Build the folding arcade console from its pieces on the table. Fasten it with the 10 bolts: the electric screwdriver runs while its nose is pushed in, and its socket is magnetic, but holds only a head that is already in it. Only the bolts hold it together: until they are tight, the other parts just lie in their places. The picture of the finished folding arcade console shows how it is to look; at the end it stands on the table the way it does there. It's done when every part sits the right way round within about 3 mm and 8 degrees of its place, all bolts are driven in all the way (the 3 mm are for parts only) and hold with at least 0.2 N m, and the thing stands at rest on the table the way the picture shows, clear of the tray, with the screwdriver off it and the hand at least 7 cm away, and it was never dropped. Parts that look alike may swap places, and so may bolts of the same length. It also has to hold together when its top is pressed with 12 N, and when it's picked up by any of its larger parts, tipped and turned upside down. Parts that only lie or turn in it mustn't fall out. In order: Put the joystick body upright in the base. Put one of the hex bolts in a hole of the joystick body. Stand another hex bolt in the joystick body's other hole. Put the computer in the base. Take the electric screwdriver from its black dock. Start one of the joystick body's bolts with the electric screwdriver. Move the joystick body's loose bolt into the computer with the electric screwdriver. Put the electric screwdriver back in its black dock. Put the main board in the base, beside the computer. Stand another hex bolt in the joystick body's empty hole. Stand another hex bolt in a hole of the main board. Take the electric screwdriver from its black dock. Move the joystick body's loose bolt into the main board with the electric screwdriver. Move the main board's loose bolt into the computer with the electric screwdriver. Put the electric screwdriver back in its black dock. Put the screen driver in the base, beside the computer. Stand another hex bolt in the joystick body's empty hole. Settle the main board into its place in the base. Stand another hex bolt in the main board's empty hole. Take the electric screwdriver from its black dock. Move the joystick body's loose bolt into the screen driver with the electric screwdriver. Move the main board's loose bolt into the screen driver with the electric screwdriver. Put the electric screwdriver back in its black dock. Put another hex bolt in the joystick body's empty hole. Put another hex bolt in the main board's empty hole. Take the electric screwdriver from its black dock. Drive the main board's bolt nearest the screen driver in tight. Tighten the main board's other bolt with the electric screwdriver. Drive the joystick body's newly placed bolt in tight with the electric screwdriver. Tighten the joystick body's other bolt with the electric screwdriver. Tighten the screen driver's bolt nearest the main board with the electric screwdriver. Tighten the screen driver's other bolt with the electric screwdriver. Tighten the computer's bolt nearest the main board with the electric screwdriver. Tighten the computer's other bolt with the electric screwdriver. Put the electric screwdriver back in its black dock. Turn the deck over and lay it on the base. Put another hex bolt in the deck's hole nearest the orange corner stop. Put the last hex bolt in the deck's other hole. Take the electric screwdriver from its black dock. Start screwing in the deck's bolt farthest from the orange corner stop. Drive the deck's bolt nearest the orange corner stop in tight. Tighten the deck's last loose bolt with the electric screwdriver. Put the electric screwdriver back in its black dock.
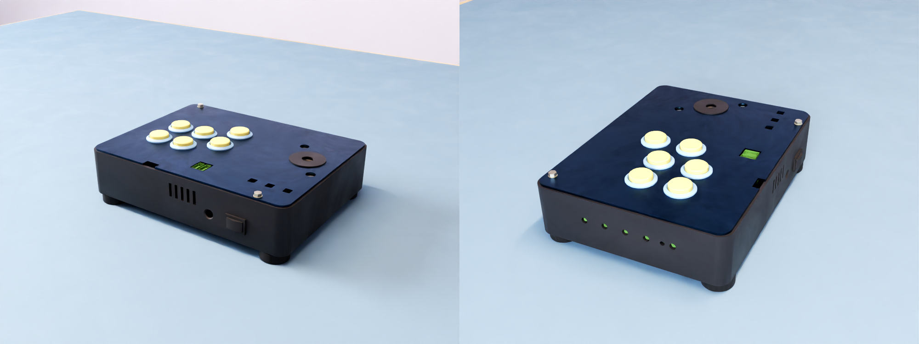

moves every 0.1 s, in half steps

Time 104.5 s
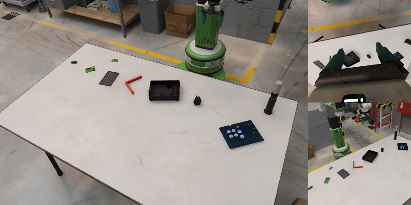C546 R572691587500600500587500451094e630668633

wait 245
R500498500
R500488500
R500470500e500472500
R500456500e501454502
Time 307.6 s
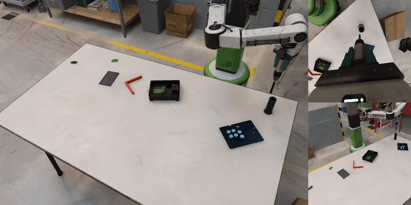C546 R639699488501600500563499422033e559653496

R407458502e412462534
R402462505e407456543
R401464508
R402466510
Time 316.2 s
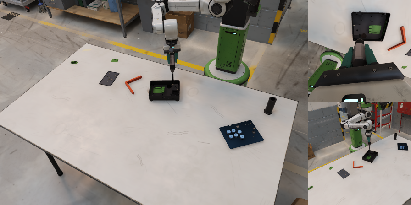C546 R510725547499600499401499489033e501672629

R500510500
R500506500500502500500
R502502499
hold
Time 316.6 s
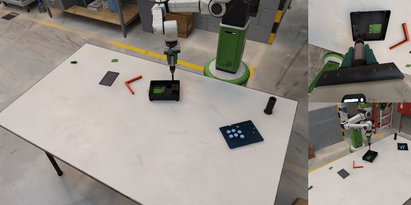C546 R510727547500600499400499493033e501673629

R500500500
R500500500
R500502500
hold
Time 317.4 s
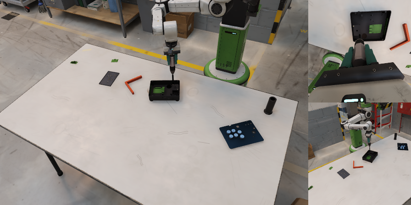C546 R510727547500600499400500492033e501674629

R501500502500460500500
R500500500500454500500
R500502500500454500500e499500498
R500502500500454500500
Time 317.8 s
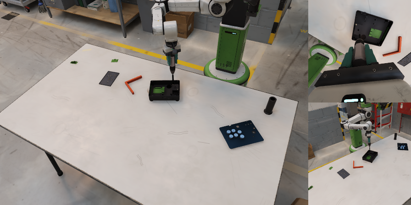C546 R510727547500600499408500462033e501672629

R501500502500452500500
R501500502500452500500
R501502502500454500500
R500500500500454500500
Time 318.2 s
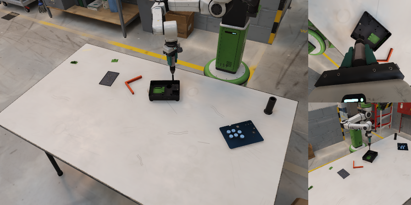C546 R510727547500600499426500432033e501671630

R500500500500454500500
R500500500500454500500
R500500500500452500500
R500500500500452500500
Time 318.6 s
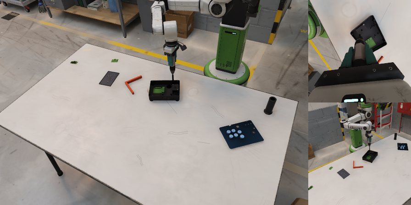C546 R510727547500600500454500411033e501669630

R500500500500454500500e501502502
R500500500500454500500
R501500502500454500500
R501500502500454500500
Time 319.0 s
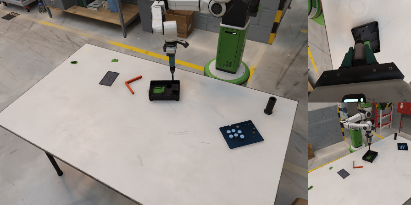C546 R510727547500600500488500401033e501668630

R500500500500454500500
R500500500500454500500
R498500501500454500500
R498500501499454498500
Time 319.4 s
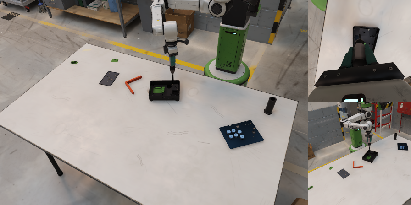C546 R510727547500600500522500402033e500666630

R500500500500454500500
R502500499500452500500e500502500
R500500500500452500500
R498500501500454500500
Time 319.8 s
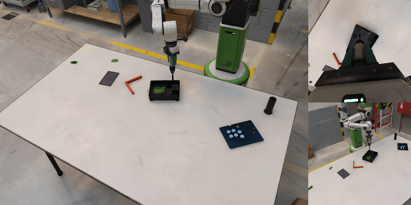C546 R509727547501600500555499416033e501666630

R500498500500460500500
R500498500500478500500
hold
R500496500
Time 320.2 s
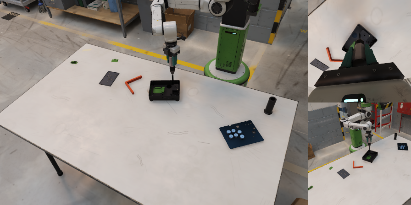C546 R509728547501600500569499428033e500665630

R502496499500500500500
hold
R500496500
hold
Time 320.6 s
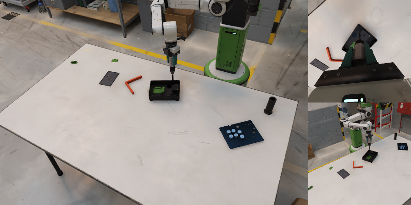C546 R509728547501600500569499428033e500665629

hold
hold
hold
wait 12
R502494499
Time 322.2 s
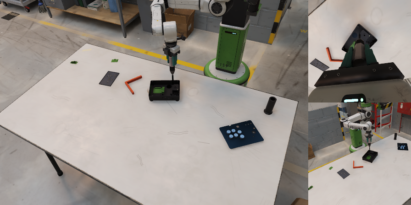C546 R509728547501600500569499428033e500665629

R502492499
R500490500
R500490500
R500486500
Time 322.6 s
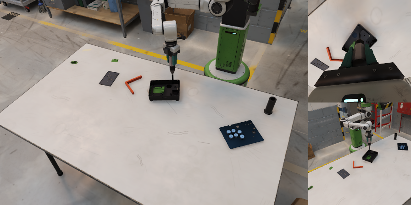C546 R509727547500600500569499428033e500664629

R498474501
R492464502
R472468503
R452478502
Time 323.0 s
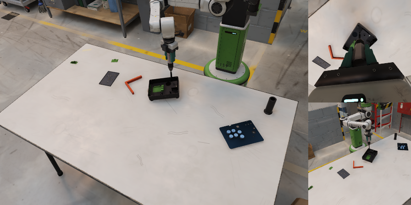C546 R505721547502600500569499428033e500661630

R425488502
R410492503
R405494503500500504500
R414496503
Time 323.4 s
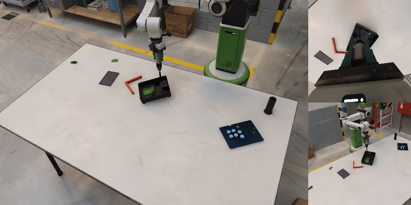C546 R487720548501600501569500428033e500660630

R429496502
R445496501
R465502502
R481508503
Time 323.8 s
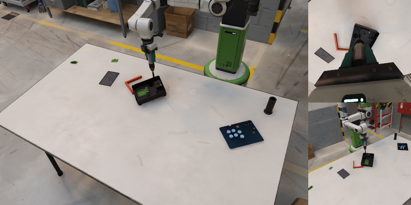C546 R477721549504600501569498428032e499660627

R489506501
hold
hold
R494500501
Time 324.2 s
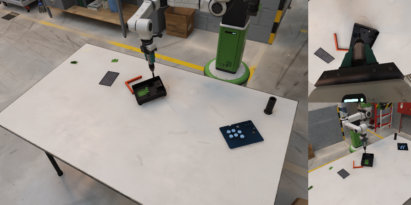C546 R477722549504600501569498428033e499660627

R496498500
hold
hold
hold
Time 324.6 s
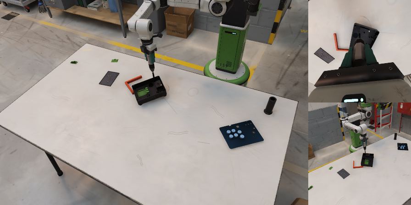C546 R477722549504600501569498428033e499660627

hold
hold
hold
hold
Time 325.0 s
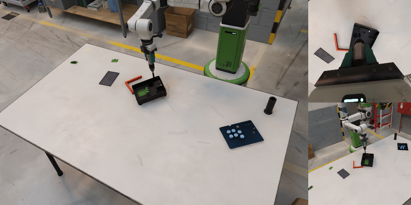C546 R477722549504600501569498428033e499660627

hold
hold
hold
hold
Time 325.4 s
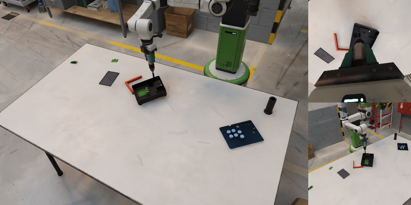C546 R477722549504600501569498428033e499660627

hold
hold
hold
hold
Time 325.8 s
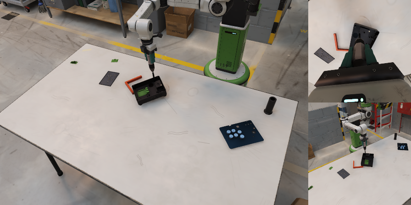C546 R477722549504600501569498428033e499660627

hold
hold
hold
hold
hold
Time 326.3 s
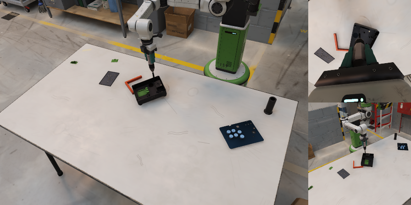C546 R477722549503600501569498428033e499660627

hold
hold
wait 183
R498498501
R504498503
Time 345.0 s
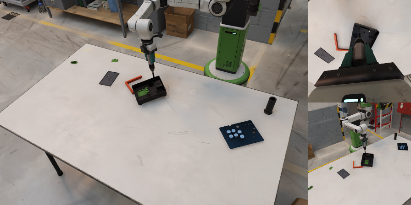C546 R477722549503600501569498428033e499660627

R506498504
R509498504
R509500504
R511502504
